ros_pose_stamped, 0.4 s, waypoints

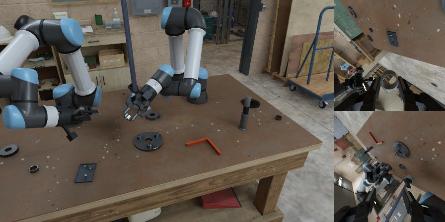R 540 -278 301, -45 79 -41, -47 -61 -64, 56. L 480 -106 240, 45 -76 -46, 42 64 -64, 37. Camera 1419 -227 825, -81 25 -52, 30 95 -1
right_pose: {position: {x: 0.5397, y: -0.2781, z: 0.3012}, orientation: {x: -0.833, y: 0.111, z: 0.330, w: 0.430}}
right_gripper: {position: 0.0563}
left_pose: {position: {x: 0.4801, y: -0.1056, z: 0.2401}, orientation: {x: 0.098, y: 0.850, z: -0.414, w: 0.311}}
left_gripper: {position: 0.0372}

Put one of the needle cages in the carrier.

right_pose: {position: {x: 0.5229, y: -0.2993, z: 0.3034}, orientation: {x: -0.932, y: 0.124, z: 0.207, w: 0.271}}
left_pose: {position: {x: 0.4675, y: -0.0587, z: 0.1701}, orientation: {x: 0.092, y: 0.944, z: -0.249, w: 0.195}}
left_gripper: {position: 0.0276}
